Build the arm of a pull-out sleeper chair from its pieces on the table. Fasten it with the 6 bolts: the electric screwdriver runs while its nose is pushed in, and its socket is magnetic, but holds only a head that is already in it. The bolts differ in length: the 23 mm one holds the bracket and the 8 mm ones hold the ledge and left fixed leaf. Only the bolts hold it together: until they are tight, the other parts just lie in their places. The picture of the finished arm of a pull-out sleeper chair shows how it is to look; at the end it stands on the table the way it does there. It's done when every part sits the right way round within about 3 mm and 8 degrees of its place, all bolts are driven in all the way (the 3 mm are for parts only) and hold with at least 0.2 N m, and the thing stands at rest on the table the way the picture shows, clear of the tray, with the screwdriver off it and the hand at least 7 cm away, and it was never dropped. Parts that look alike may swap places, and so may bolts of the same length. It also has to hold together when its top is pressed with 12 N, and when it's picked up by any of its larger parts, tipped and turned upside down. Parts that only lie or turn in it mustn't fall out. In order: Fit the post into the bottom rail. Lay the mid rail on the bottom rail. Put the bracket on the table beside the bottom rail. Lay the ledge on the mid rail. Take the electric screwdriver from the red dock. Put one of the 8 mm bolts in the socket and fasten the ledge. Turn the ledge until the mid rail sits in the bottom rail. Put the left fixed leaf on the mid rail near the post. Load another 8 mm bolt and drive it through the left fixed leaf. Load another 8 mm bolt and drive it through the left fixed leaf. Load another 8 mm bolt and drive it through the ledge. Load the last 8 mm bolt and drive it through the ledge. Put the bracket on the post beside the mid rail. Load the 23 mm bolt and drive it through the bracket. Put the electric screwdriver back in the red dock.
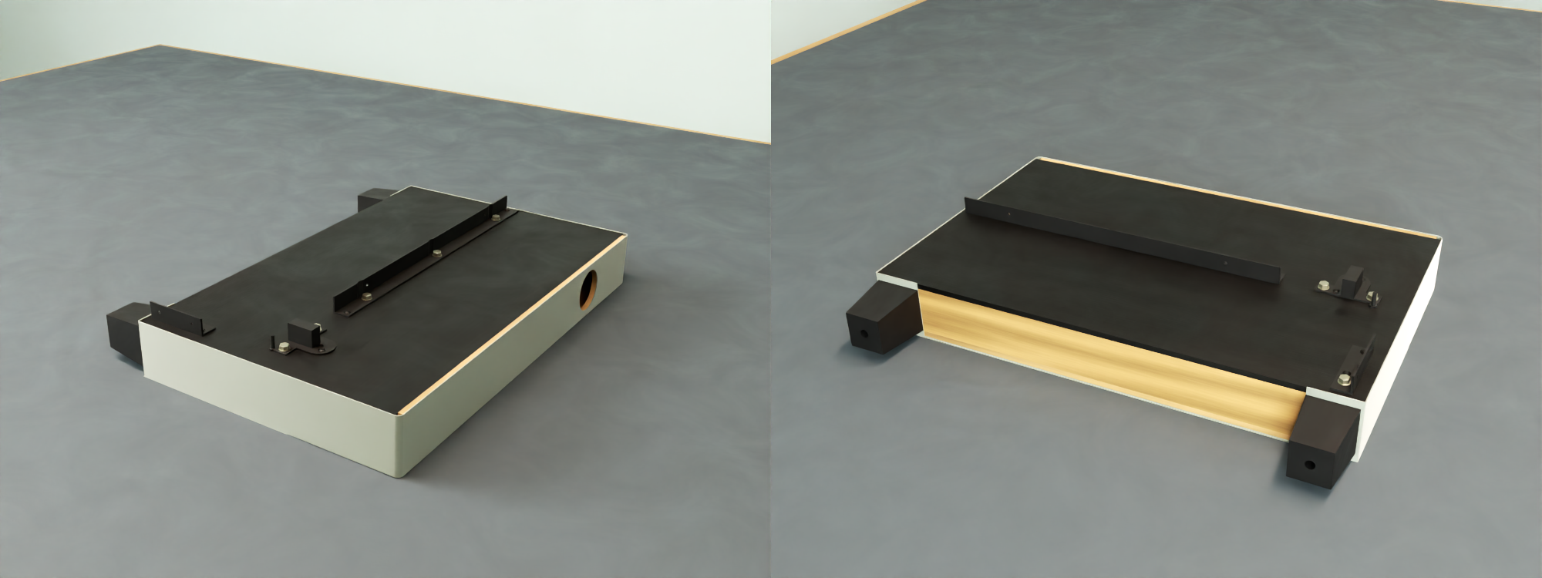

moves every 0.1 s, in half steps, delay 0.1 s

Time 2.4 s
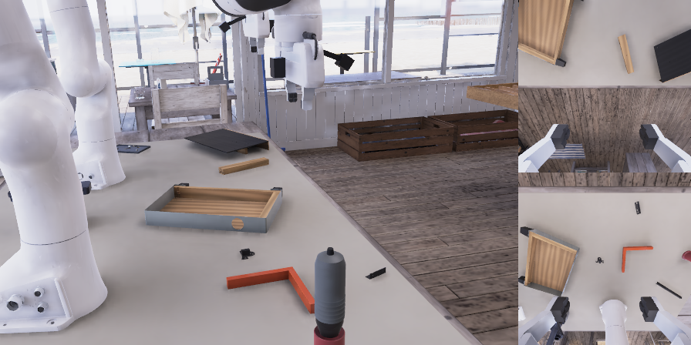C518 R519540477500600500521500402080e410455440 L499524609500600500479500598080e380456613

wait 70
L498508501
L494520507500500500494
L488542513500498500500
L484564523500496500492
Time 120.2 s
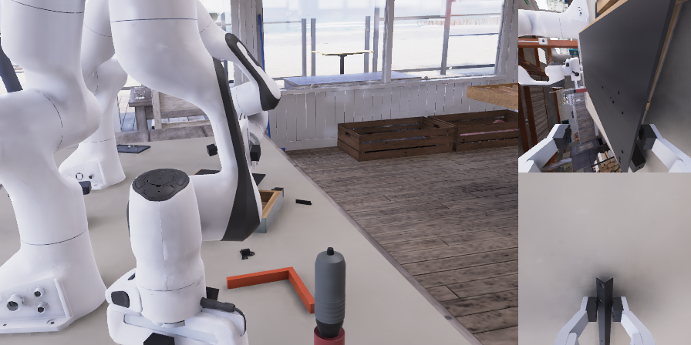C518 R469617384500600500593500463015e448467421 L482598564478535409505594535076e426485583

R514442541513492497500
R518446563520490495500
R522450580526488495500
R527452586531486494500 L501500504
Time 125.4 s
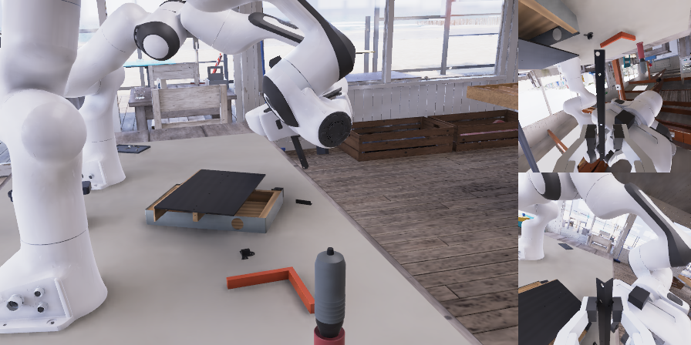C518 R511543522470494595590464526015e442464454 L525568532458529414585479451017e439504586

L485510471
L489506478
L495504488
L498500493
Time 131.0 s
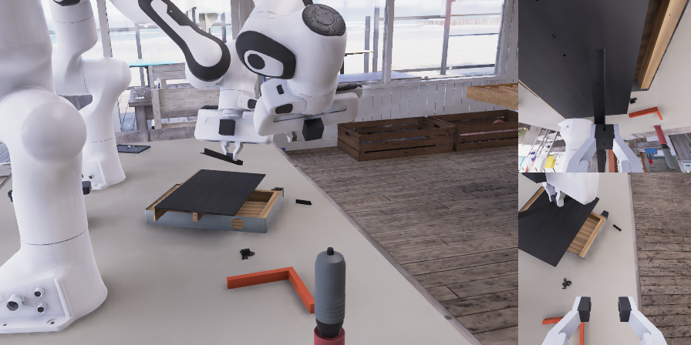C518 R522559482495582557598493519030e423456438 L478583531488594467594500466000e390469574

R514526440438518500500 L432528507546490490500
R512526441440516499500 L464532503529494493500
R509522451449512499500 L493530502516496496500
R507516465463508500500 L504522499
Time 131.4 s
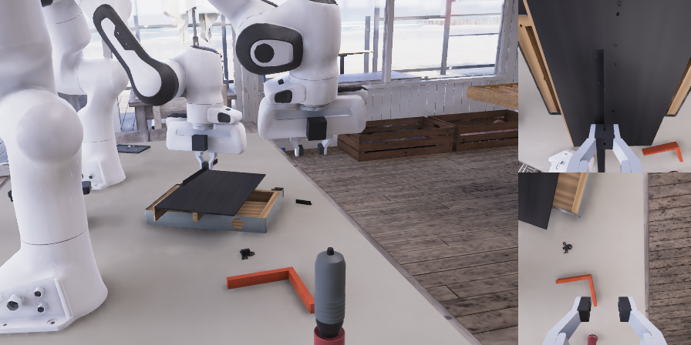C518 R524564469499598518600499508030e423456439 L465589533496600496597503475000e378469569

R504510478477506500500 L505512497
L504506499
hold
hold
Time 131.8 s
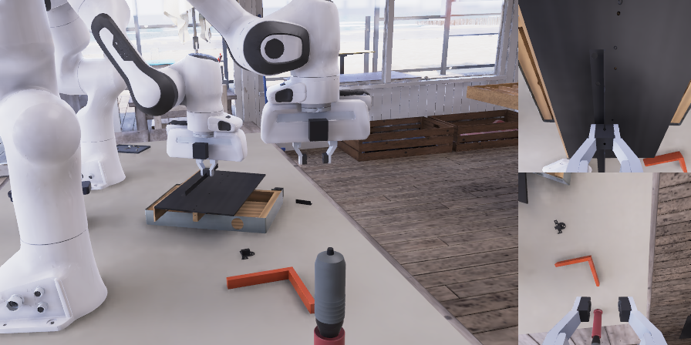C518 R525566464500600500600500503030e424457440 L466593533497600499597503476000e378472566

hold
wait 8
L502502501
L504506499
L510514501
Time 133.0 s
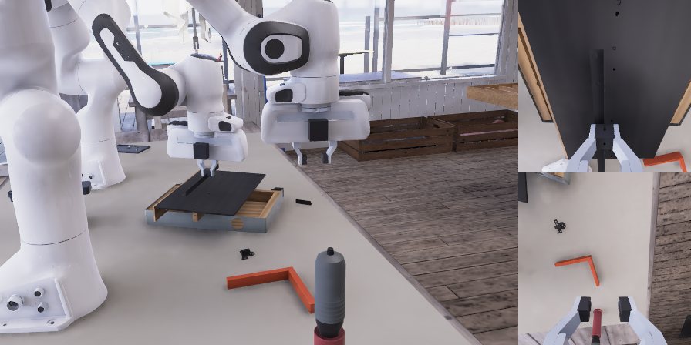C518 R525566464500600500600500504030e424457440 L466593533497600499597503476000e379472566

L515520500500502500500
L517524498
L515524498
L510520501502500501500e507518481
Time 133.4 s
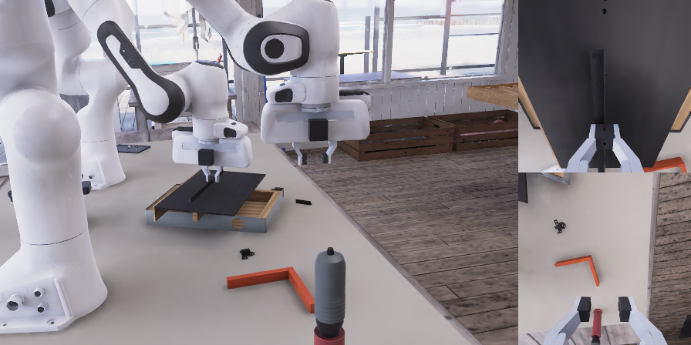C518 R525566464500600500600500504030e424457440 L469597532497600499597503475000e381475562

L504512499
L499508498
L500504500
L502504501
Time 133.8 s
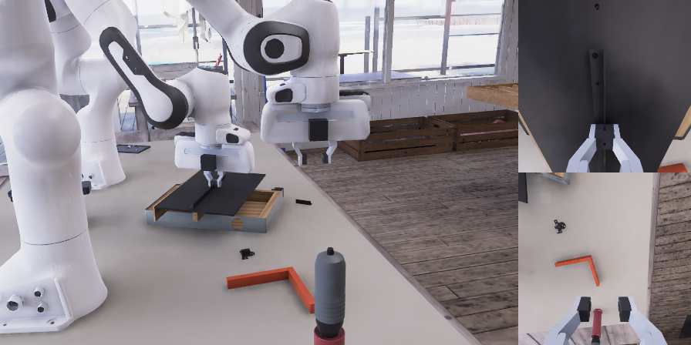C518 R525566464500600500600500504030e424457440 L470600532497600500597503475000e382478559

L502504501
L500504500
L499504502
L498504501500500500500
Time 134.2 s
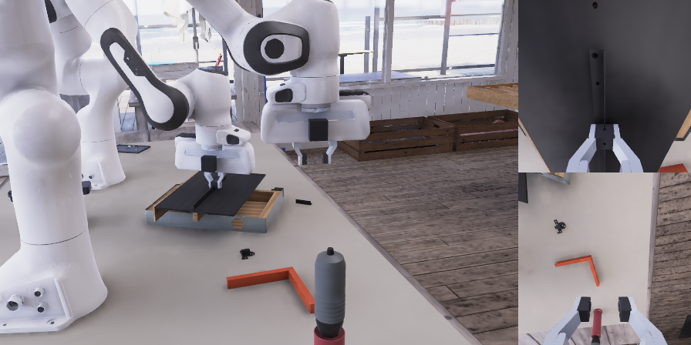C518 R525566464500600500600500504030e424457440 L470601532497600500597503475000e383478559

hold
L498502499
L499502498
L501502498
L502502499
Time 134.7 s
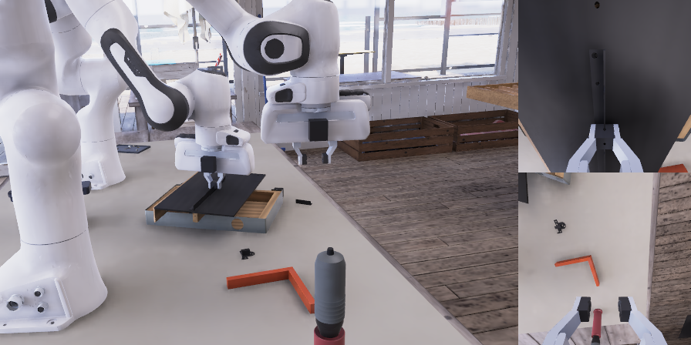C518 R525566464500600500600500504030e424457440 L470601532496600499597503475000e383478559

L504502501
L503502503
L501502504
L497502503
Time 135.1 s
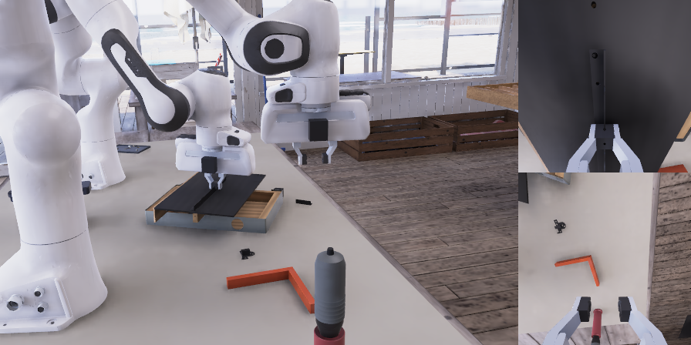C518 R525566464500600500600500504030e424457440 L470602532496600499597503475000e383478559

hold
L498502499502498501500
L499502498
hold
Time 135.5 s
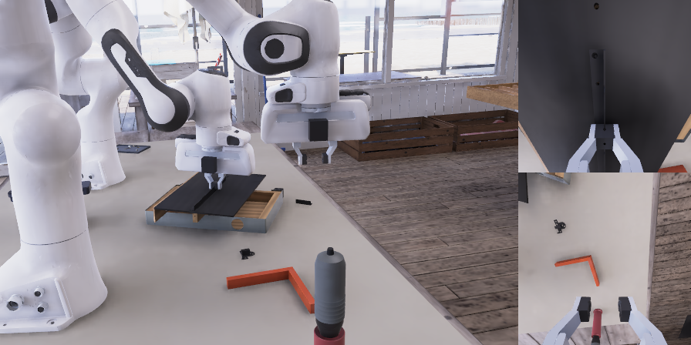C518 R525566464500600500600500504030e424457440 L470602533496600499597503475000e383478559

L499502498500502500500
L501502498500504500500
L500502500
hold
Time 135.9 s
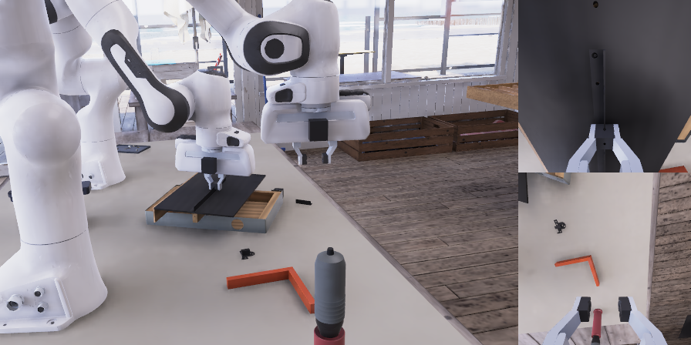C518 R525566464500600500600500504030e424457440 L470602532496600500597504474000e383479559

hold
L500502500500500500500
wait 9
L500500500
L500498500
L500496500501500498514
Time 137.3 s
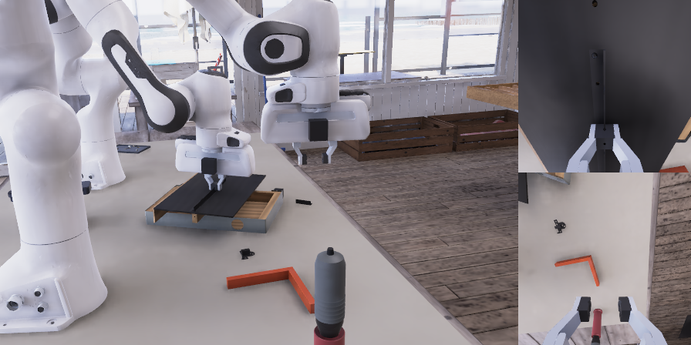C518 R525566464500600500600500504030e424457440 L470602532496600499597504474000e384479559

L500496500501500498508
hold
hold
hold
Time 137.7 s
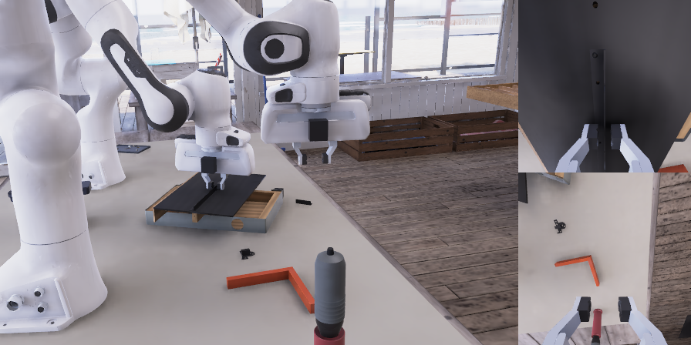C518 R525566464500600500600500504030e424457440 L470602532497600500597503474014e383478559

hold
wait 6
L500496500
L500488500
L500476500e489490510
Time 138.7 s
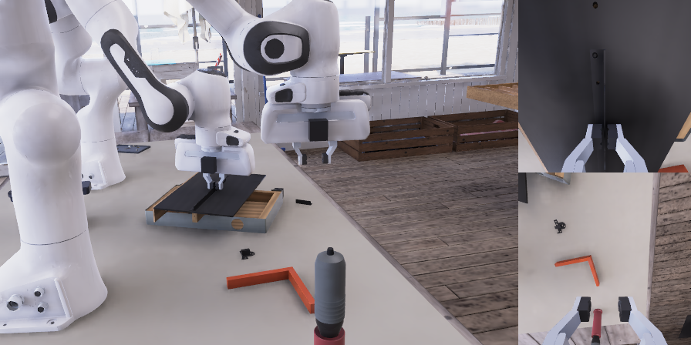C518 R525566464500600500600500504030e424457440 L470601532497600500597503474006e383478559

L500462500
L500458500
L500468500
L500482500
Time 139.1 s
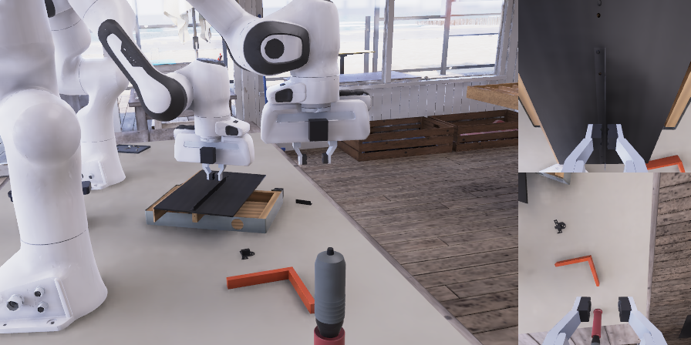C518 R525566464500600500600500504030e424457440 L470596532497600499597503474006e381474563

hold
hold
hold
hold
hold
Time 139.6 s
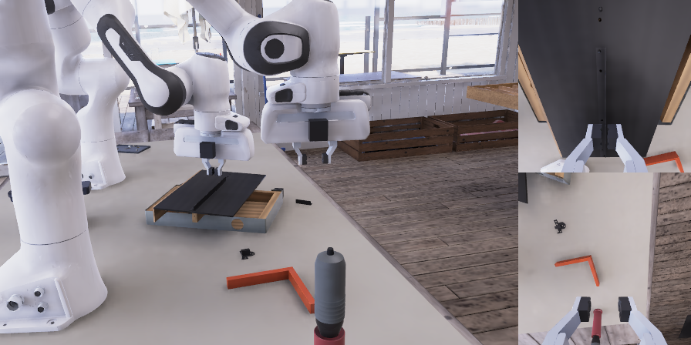C518 R525566464500600500600500504030e424457440 L470592532497600500597503474006e381473564

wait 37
R500500494500502500500
R499496481500508500500
R498490460500518500504
R496484437500528500500
R496482416500536500506
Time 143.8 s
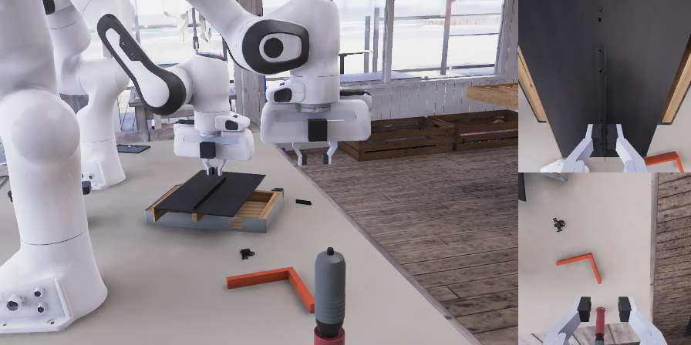C518 R525565460500600500600500497033e423457439 L470592532497600500597503474006e381473564

R494482405500540500500
R493482403500542500504
R493484401500544500500
R495488401499544502504
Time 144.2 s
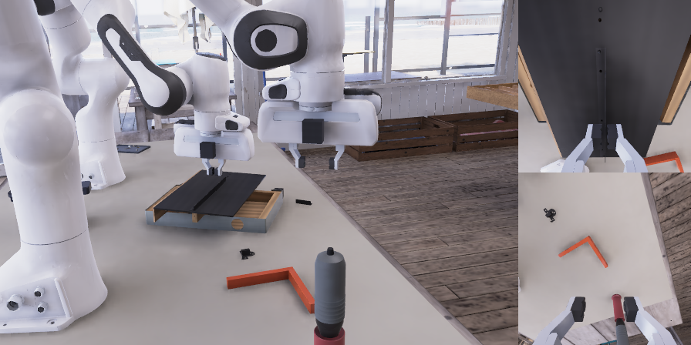C518 R524562444500600500596500473043e418456434 L470592533497600500597503474006e381473564

R495490401499544502500
R495492401498542499504
R495492401498544499500
R495494403500544500505
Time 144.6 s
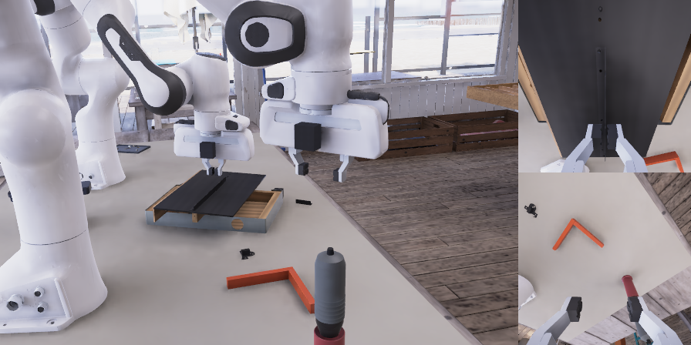C518 R523559423500600501583501444051e416456431 L470592532497600500597503474006e381473564

R495496401500544500500
R493498401498542501504
R495500401498542501500
R495502401500544500504
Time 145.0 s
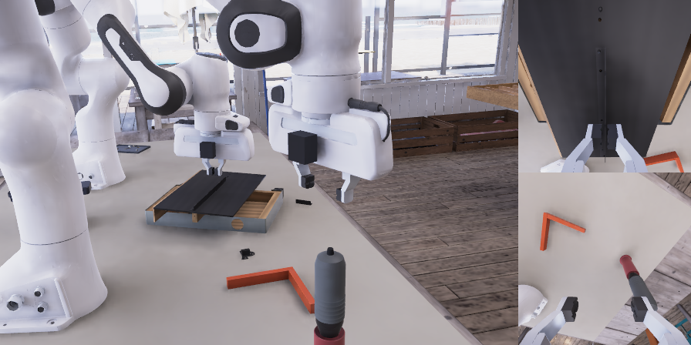C518 R522558400500600500557500418060e418456429 L470592532497600500597503474006e381473564

R494504399500544500500
R493510409498538499500
R495518432498528499500
R498520460498518499500
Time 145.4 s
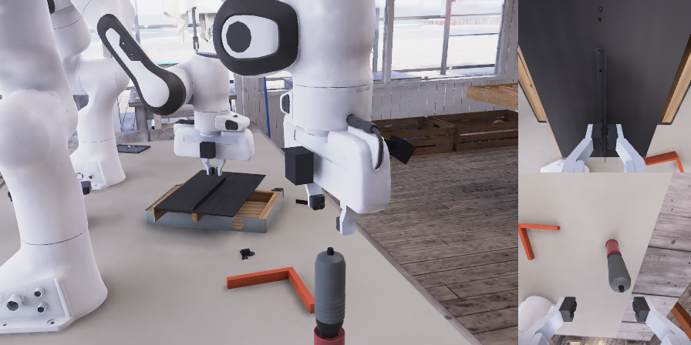C518 R521559379500600501529501404064e424457428 L470592533497600500597503474006e381473564

R500518484
R501512496498502499505
R499508502500500500500
hold
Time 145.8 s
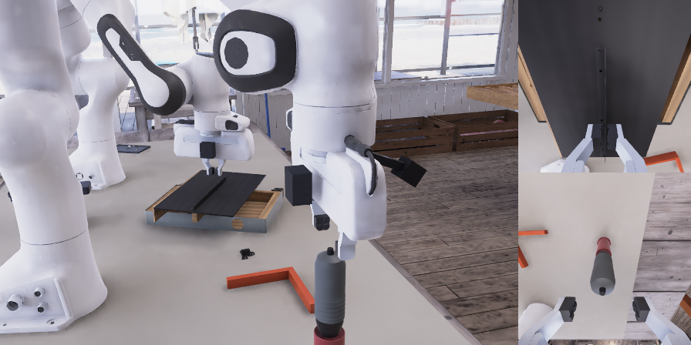C518 R520563374500600500521500402064e429458428 L470592532497600500597503474006e381473564

R500500500500498500497
hold
hold
hold
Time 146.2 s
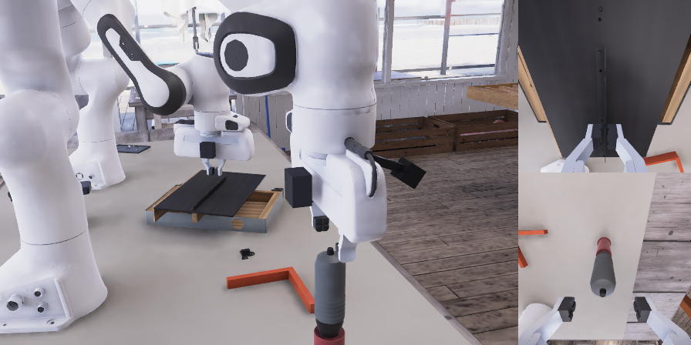C518 R520563374500600500521500402066e429458428 L470592532497600500597503474006e381473564

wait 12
R500506500
R500512500
R498524501
R497532503
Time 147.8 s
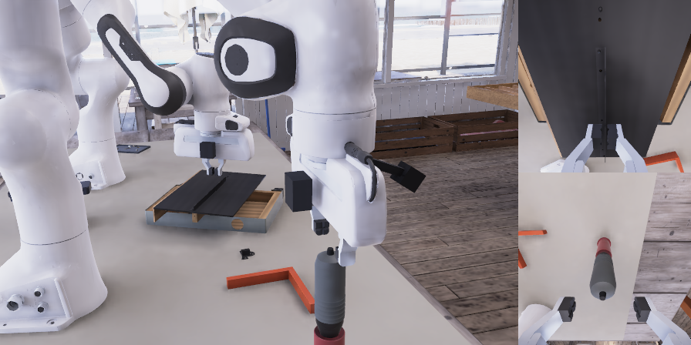C518 R520565374500600500521500402066e429459429 L470592532497600500597503474006e381473564

R497536503
R499534502
R500530500
R500528500
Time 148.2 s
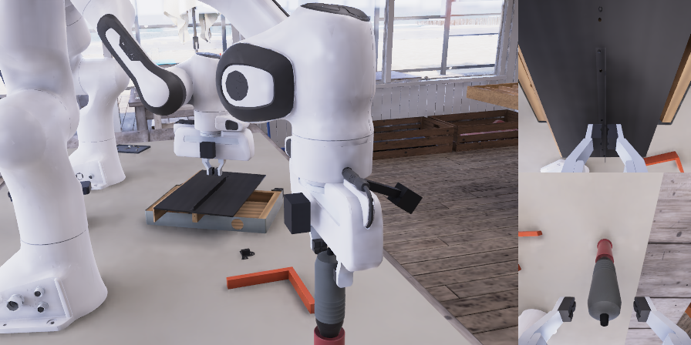C518 R520572374500600500521500402066e434460429 L470592532497600500597503474006e381473564

R501520498
R500512500e512504507
R500504500
hold
